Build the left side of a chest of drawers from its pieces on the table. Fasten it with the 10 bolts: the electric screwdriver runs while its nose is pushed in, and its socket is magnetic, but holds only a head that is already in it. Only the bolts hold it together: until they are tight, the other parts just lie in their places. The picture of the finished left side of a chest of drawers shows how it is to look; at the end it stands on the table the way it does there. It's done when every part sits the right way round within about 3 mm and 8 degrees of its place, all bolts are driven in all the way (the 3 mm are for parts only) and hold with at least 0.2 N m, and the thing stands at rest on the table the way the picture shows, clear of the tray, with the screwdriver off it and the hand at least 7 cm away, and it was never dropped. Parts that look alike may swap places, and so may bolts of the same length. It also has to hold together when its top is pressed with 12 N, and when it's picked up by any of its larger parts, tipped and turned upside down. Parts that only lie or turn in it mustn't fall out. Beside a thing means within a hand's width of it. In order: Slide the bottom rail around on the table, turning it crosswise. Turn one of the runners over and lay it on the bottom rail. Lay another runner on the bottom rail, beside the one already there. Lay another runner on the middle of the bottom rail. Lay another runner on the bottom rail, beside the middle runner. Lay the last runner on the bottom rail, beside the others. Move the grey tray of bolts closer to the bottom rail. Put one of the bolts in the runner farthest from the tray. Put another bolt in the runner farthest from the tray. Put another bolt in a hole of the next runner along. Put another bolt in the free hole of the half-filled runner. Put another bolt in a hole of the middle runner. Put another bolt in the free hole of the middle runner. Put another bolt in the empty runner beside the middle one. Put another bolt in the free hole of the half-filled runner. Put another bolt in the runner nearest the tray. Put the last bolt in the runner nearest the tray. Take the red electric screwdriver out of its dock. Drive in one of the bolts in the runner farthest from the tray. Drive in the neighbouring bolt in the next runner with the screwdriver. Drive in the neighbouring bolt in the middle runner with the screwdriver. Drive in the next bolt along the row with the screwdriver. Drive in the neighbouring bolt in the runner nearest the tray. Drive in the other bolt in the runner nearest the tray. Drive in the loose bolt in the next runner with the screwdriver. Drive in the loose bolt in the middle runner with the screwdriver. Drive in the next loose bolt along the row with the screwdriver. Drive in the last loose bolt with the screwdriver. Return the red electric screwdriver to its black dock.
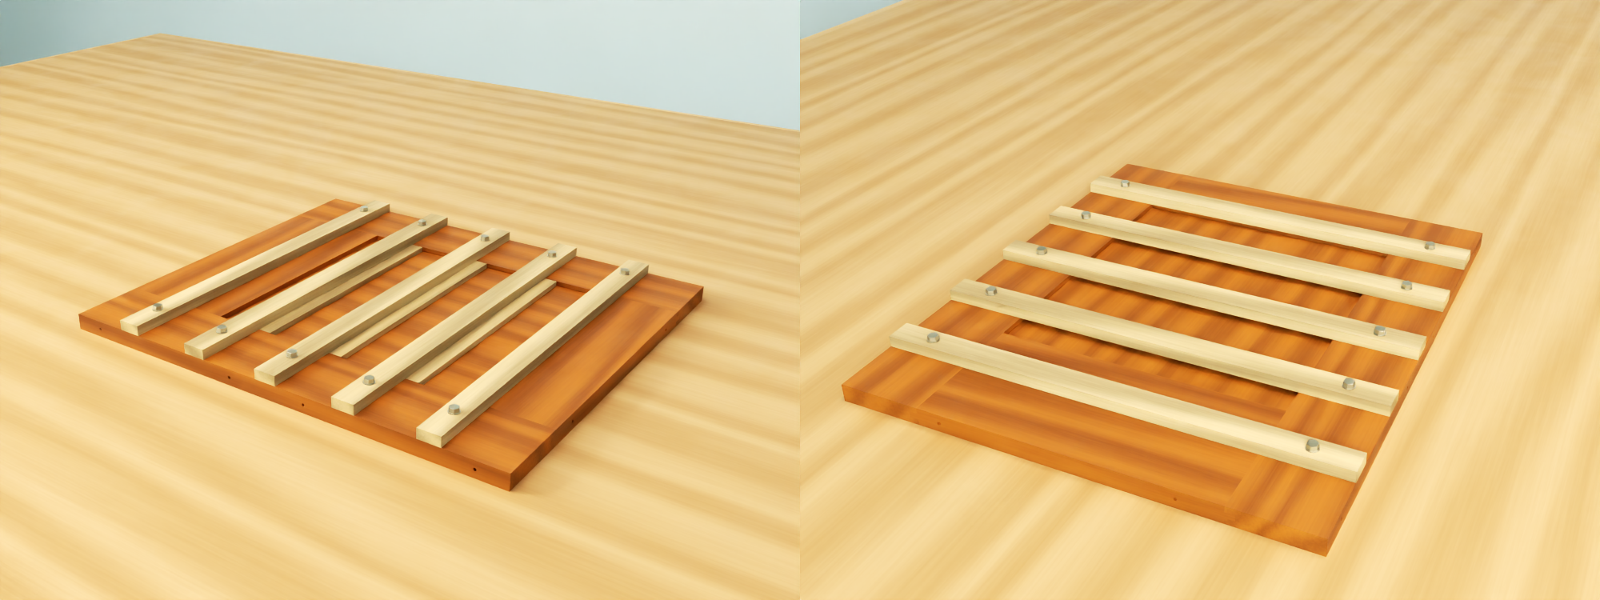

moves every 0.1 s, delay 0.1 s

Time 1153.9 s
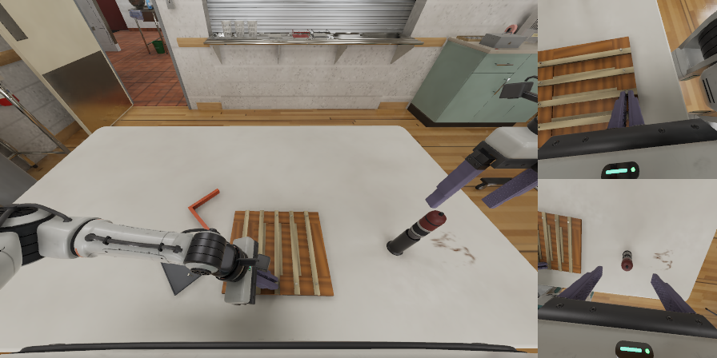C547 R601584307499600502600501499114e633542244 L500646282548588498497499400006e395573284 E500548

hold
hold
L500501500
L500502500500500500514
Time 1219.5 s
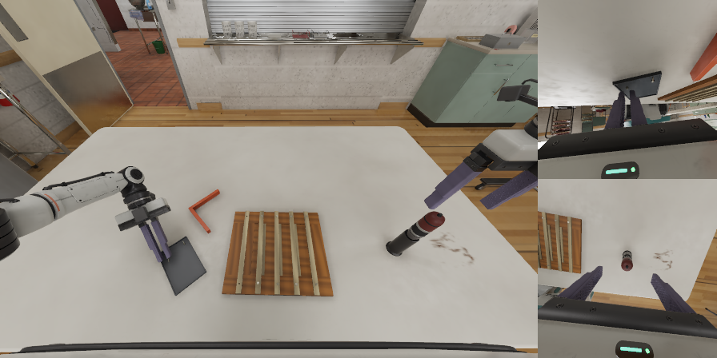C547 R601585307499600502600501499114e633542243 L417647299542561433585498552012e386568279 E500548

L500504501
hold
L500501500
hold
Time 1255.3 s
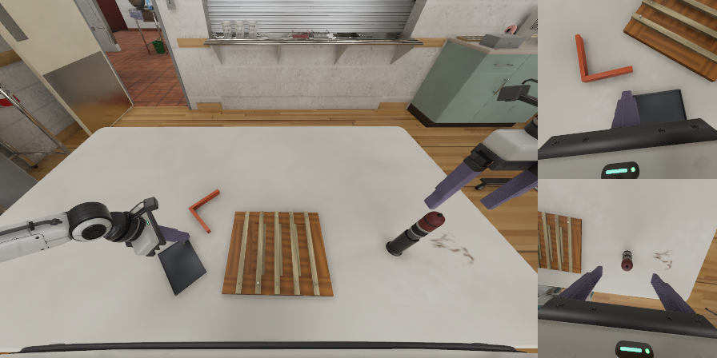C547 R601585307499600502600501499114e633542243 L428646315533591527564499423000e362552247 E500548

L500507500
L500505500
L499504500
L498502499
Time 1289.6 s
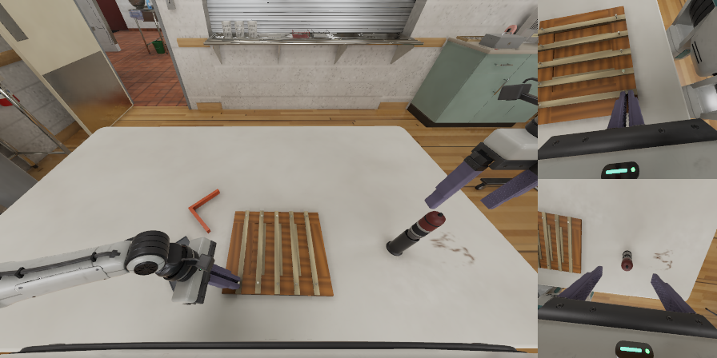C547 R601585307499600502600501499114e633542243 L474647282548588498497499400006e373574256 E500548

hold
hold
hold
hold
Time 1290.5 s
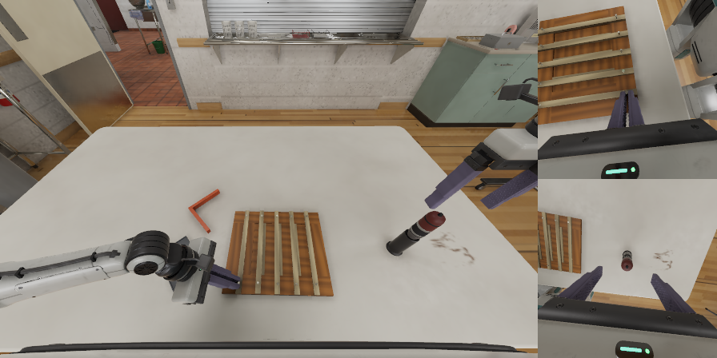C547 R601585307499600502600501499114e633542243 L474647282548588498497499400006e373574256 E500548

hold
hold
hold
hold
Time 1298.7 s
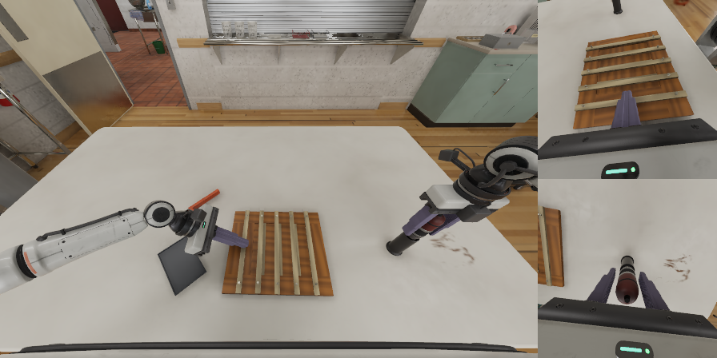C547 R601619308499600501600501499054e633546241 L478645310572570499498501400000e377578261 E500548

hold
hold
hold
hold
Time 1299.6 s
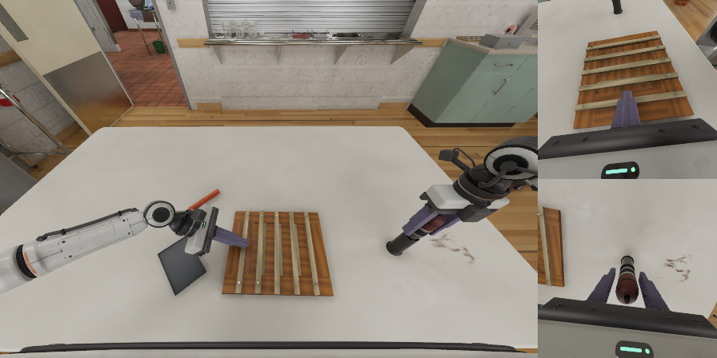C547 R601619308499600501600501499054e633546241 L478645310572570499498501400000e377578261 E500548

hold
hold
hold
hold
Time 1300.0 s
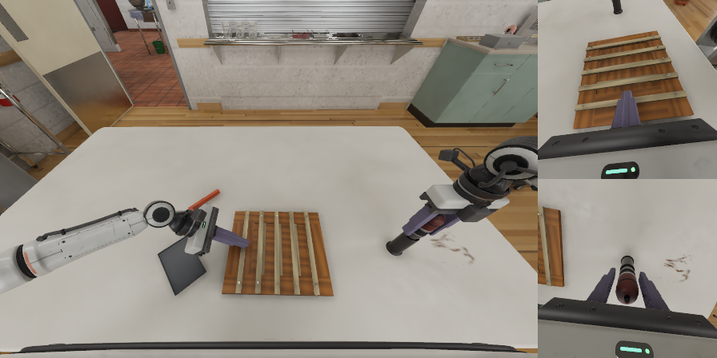C547 R601619308499600501600501499054e633546241 L478645310572570499498501400000e377578261 E500548

hold
hold
hold
hold
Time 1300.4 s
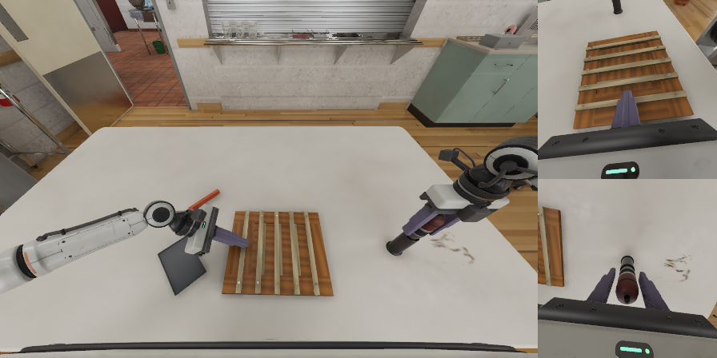C547 R601619308499600501600501499054e633546241 L478645310572570499498501400000e377578261 E500548

hold
hold
hold
hold
hold
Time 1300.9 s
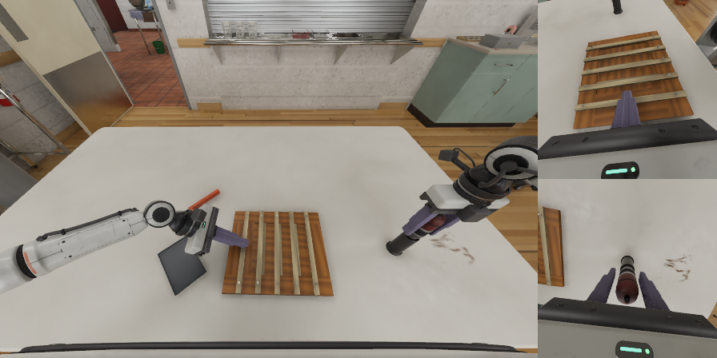C547 R601619308499600501600501499054e633546241 L478645310572570499498501400000e377578261 E500548

hold
hold
hold
hold
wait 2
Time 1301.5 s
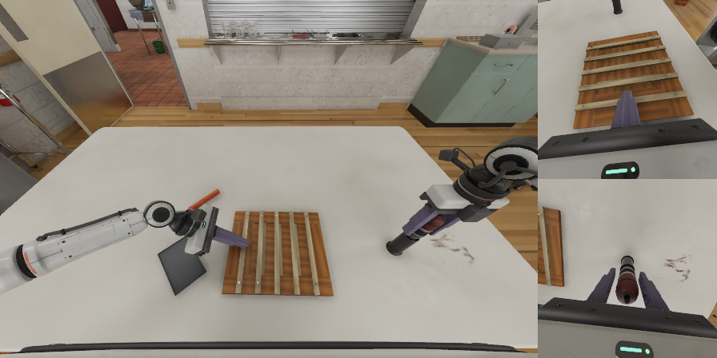C547 R601619308499600501600501499054e633546241 L478645310572570499498501400000e377578261 E500548

hold
R500501500500500500460
R500501500500500500460
R500500500500500500460
R500500501500500500460
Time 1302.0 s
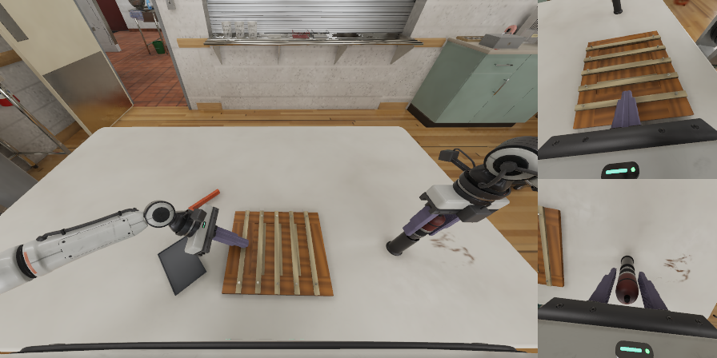C547 R601619308499600502600501499040e633546241 L478645310572570499498501400000e377578261 E500548

hold
R500497501
R500492501
R500483500
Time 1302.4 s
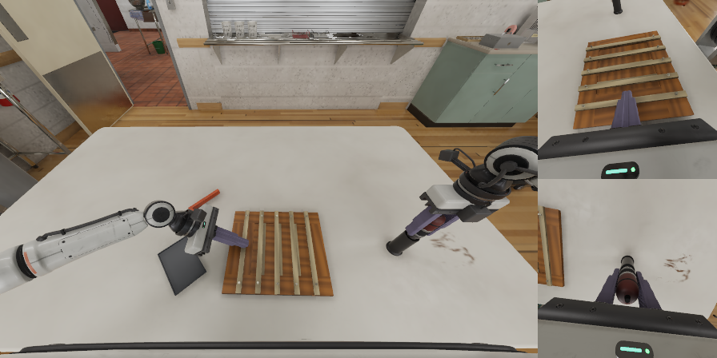C547 R601618308499600501600501499037e633546241 L478645310572570499498500400000e377578260 E500548

R500475500
R499471501
R499471500
R500470500
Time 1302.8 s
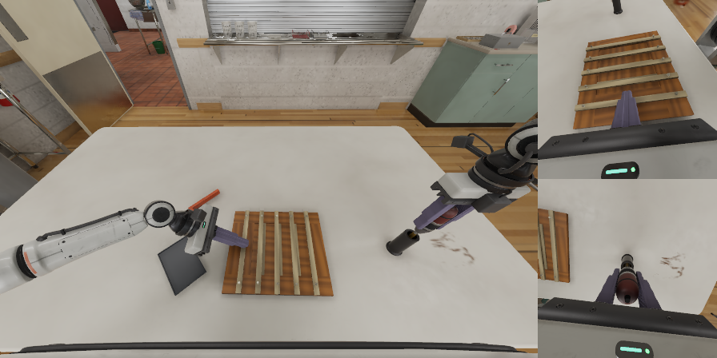C547 R601608308499600502600501499037e633545241 L478645310572570499498501400000e377578261 E500548

R501470501
R500470501
R499470501
R496473502e498496508
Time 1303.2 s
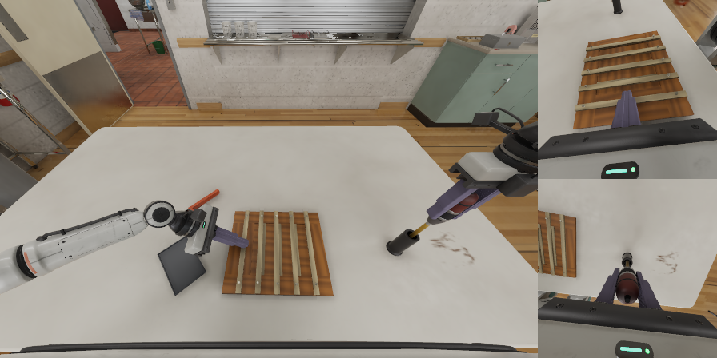C547 R601594308499600502600501499037e633543242 L478645310572570499498501400000e377578261 E500548

R492478504
R481489508
R471499512
R463507516e489510533
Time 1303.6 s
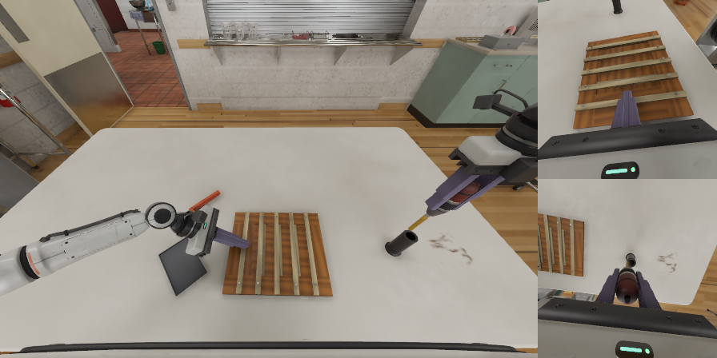C547 R595590310499600502600501499037e632545247 L478647310572570499498501400000e378578261 E500548

R459512518
R457514519
R456515519
R456515519e479505534
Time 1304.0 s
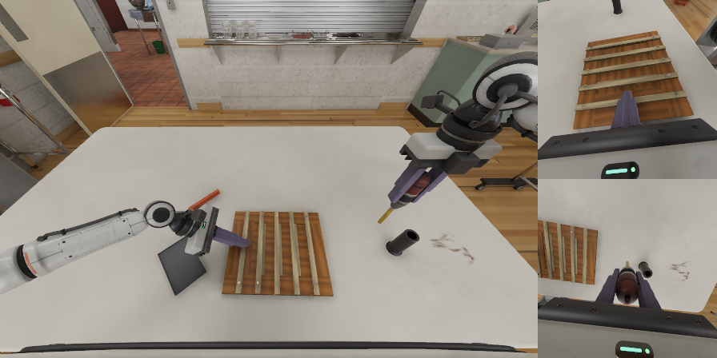C547 R577594318499600501600501499037e626549263 L478645310572570499498501400000e377578261 E500548

R456513518
R456513518
R456514519
R456514519
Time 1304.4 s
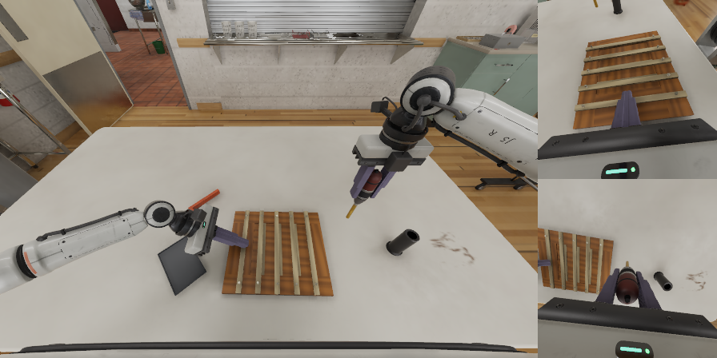C547 R558600325499600501600501499037e615552278 L478645310572570499498501400000e377578261 E500548

R456513519
R458513518
R460512517
R469509513
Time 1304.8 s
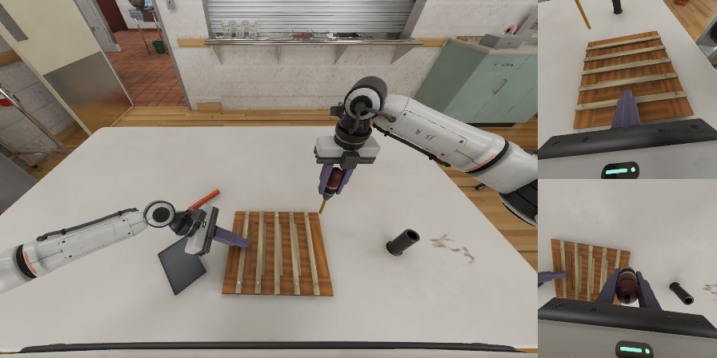C547 R539607333499600501600501499037e600556290 L478645310572570499498501400000e377578261 E500548

R480505508
R491502504
hold
hold
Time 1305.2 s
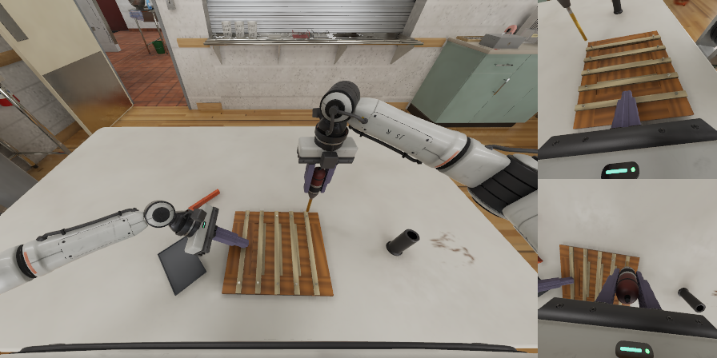C547 R532609336499600502600501499037e592557295 L478645310572570499498501400000e377578261 E500548

hold
hold
hold
hold
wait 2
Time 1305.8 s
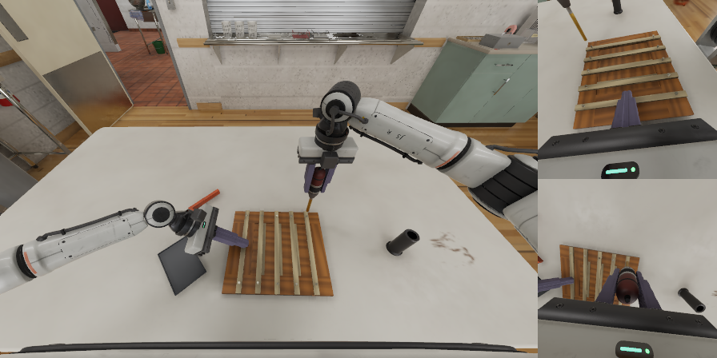C547 R532609336499600502600501499037e592557295 L478645310572570499498501400000e377578261 E500548

hold
hold
hold
hold
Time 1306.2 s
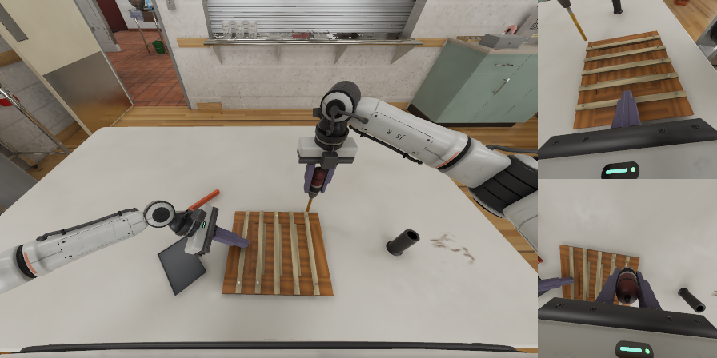C547 R532609336499600502600501499037e592557295 L478645310572570499498501400000e377578261 E500548

hold
hold
hold
hold
hold
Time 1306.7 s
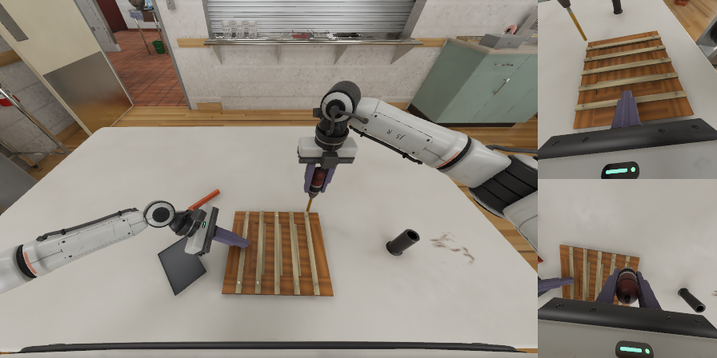C547 R532609336499600502600501499037e592557295 L478645310572570499498501400000e377578261 E500548

hold
hold
hold
hold
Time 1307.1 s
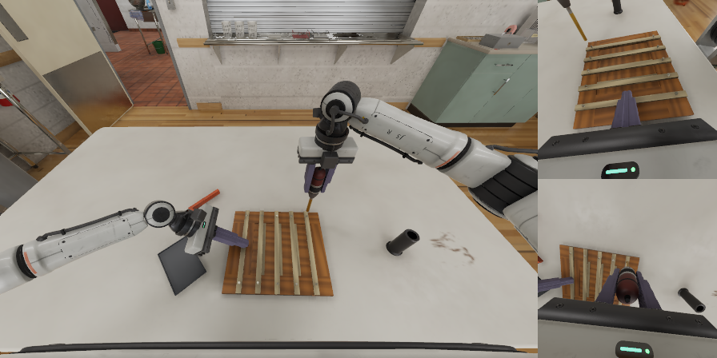C547 R532609336499600502600501499037e592557295 L478645310572570499498501400000e377578261 E500548

hold
hold
hold
hold
hold
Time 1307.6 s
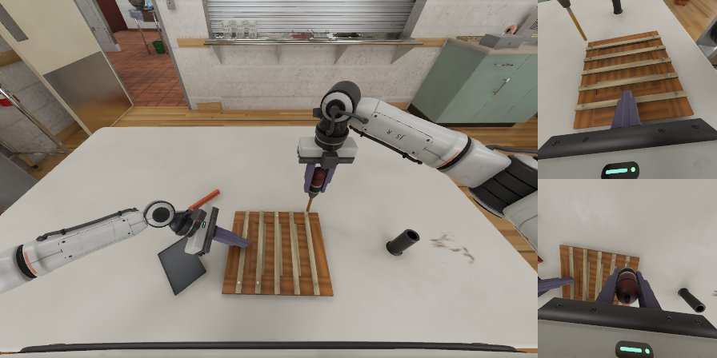C547 R532609336499600502600501499037e592557295 L478645310572570499498501400000e377578261 E500548

hold
hold
hold
hold
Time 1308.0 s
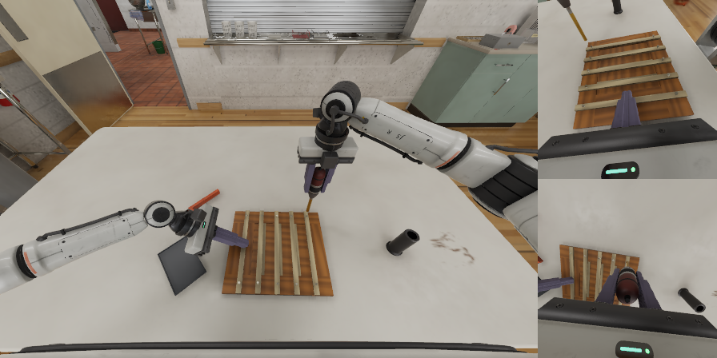C547 R532609336499600502600501499037e592557295 L478645310572570499498501400000e377578261 E500548

hold
hold
hold
hold
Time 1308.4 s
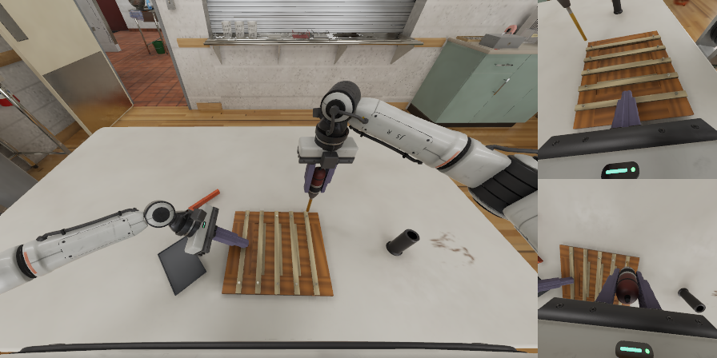C547 R532609336499600502600501499037e592557295 L478645310572570499498501400000e377578261 E500548

hold
hold
hold
hold
hold
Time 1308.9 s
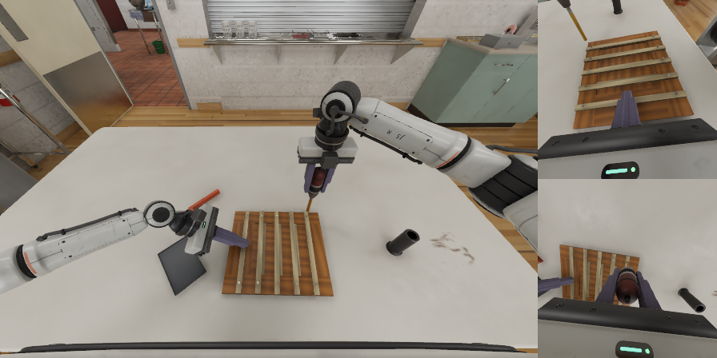C547 R532609336499600502600501499037e592557295 L478645310572570499498501400000e377578261 E500548

hold
hold
hold
hold
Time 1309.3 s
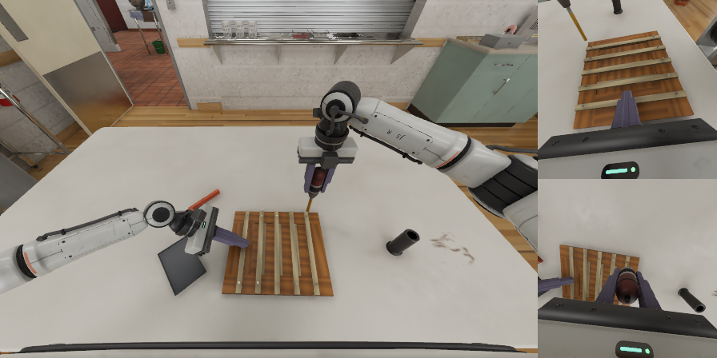C547 R532609336499600502600501499037e592557295 L478645310572570499498501400000e377578261 E500548

hold
hold
hold
hold
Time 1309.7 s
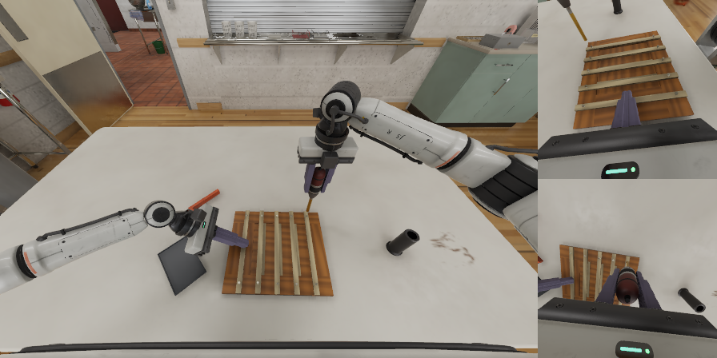C547 R532609336499600502600501499037e592557295 L478645310572570499498501400000e377578261 E500548

hold
hold
hold
hold
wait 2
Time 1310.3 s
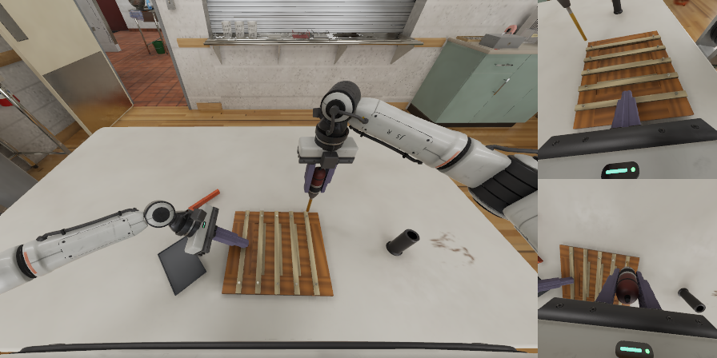C547 R532609336499600502600501499037e592557295 L478645310572570499498501400000e377578261 E500548

hold
hold
hold
hold
hold
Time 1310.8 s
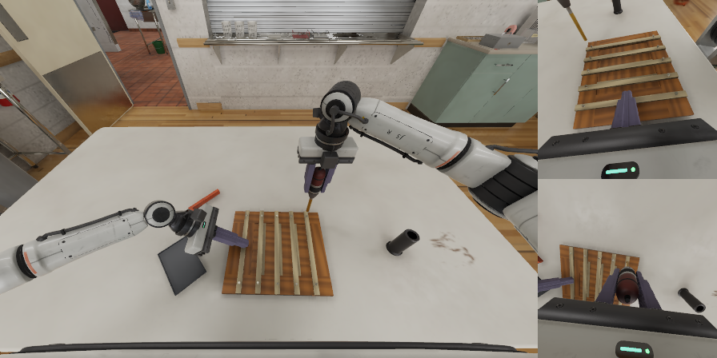C547 R532609336499600502600501499037e592557295 L478645310572570499498501400000e377578261 E500548

hold
hold
hold
hold
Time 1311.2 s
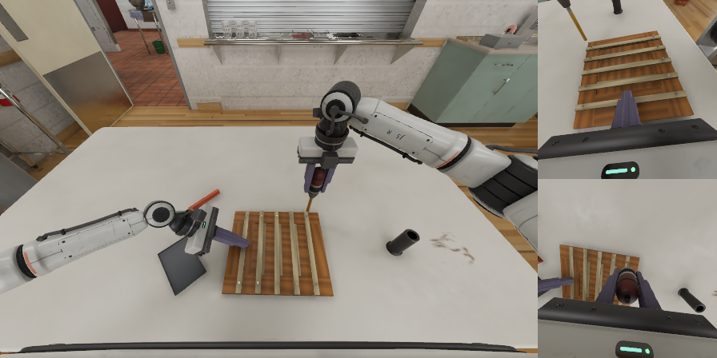C547 R532609336499600502600501499037e592557295 L478645310572570499498501400000e377578261 E500548

hold
hold
hold
hold
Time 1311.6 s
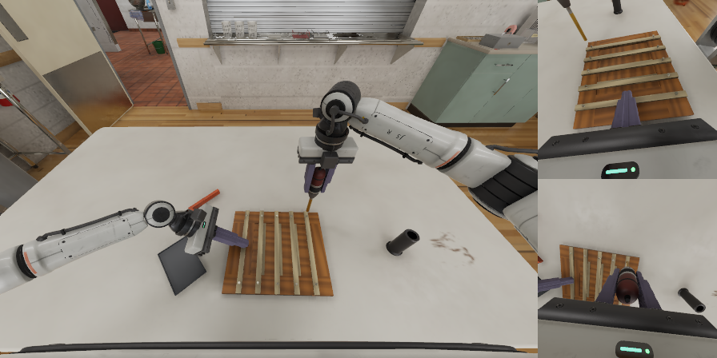C547 R532609336499600502600501499037e592557295 L478645310572570499498501400000e377578261 E500548

hold
hold
R499500500
R500502499
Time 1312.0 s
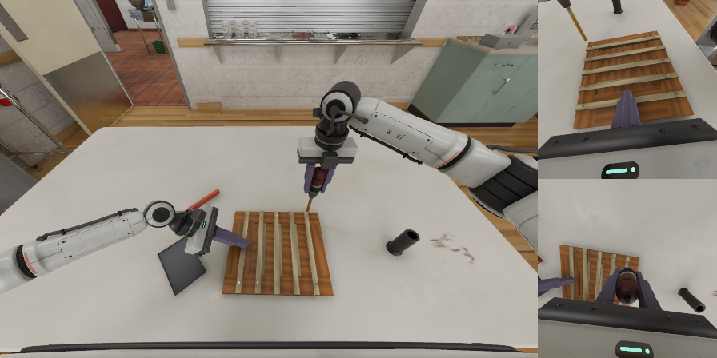C547 R532609336499600502600501499037e592557295 L478645310572570499498501400000e377578261 E500548

R500505497
R501508496
R500510496
R500509498
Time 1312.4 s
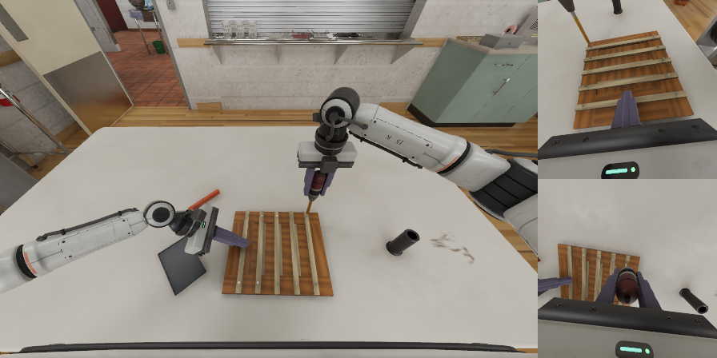C547 R532612335499600502600501499037e592558294 L478645310572570499498501400000e377578261 E500548

R500506500
R500505500
R500504500
R500503500
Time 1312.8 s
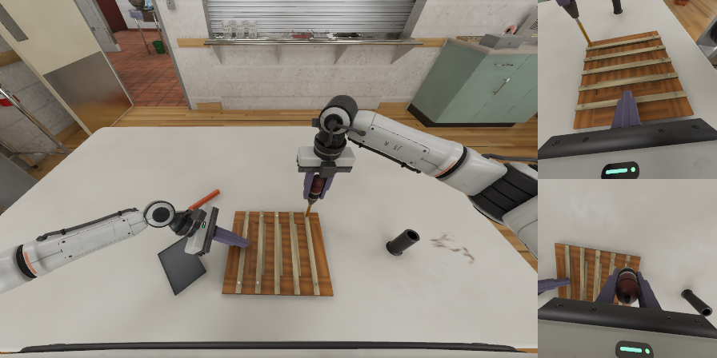C547 R532615335499600502600501499037e593559294 L478645310572570499498501400000e377578261 E500548

R500503501
R500505501
R500506500
R500506500
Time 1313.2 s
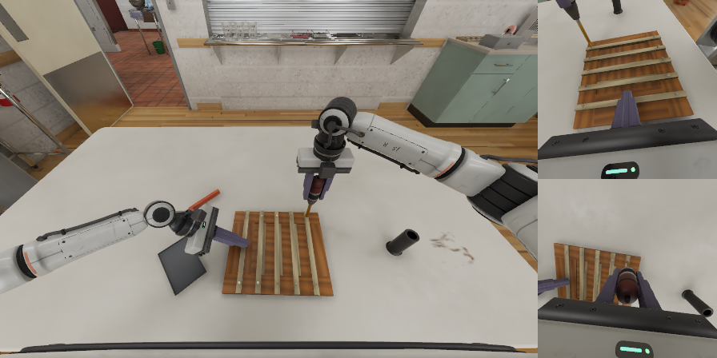C547 R532616335499600501600501499037e593560294 L478645310572570499498501400000e377578261 E500548

hold
R501505500
R501505500
hold
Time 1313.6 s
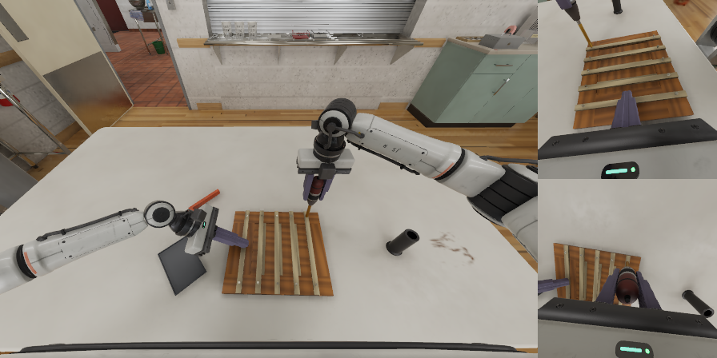C547 R532616335499600502600501499037e593560294 L478645310572570499498501400000e378578261 E500548

hold
R500505500
hold
R501505500
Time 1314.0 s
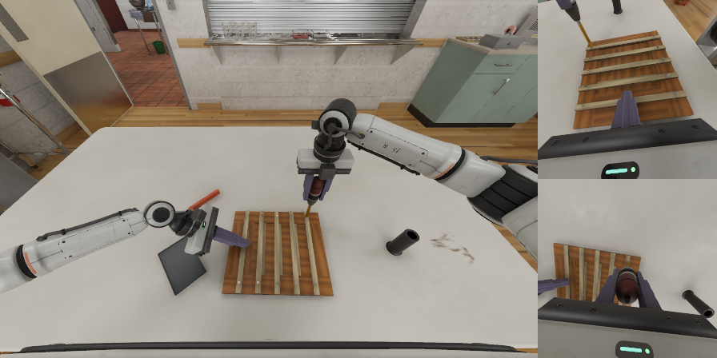C547 R532616335499600502600501499037e593560294 L478645310572570499498501400000e377578261 E500548

R501505501
hold
hold
R500505500
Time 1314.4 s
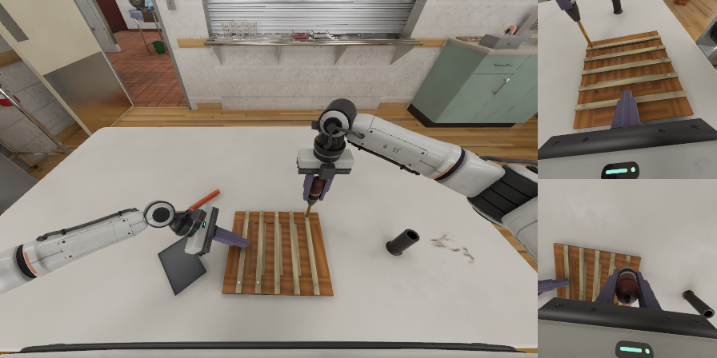C547 R532617335499600501600501499037e593560294 L478645310572570499498501400000e377578261 E500548

hold
R500506500
hold
hold
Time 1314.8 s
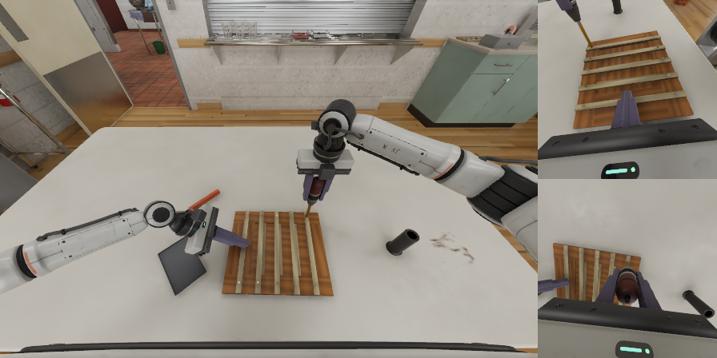C547 R532617335499600502600501499037e593560294 L478645310572570499498501400000e377578261 E500548

hold
hold
hold
hold
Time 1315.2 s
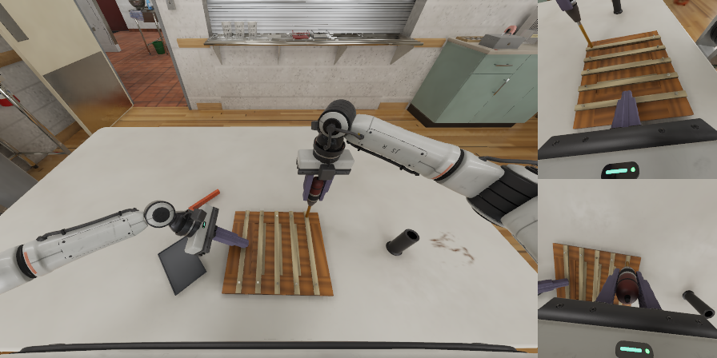C547 R532617335499600502600501499037e593560294 L478645310572570499498501400000e377578261 E500548

hold
R500506501
hold
hold
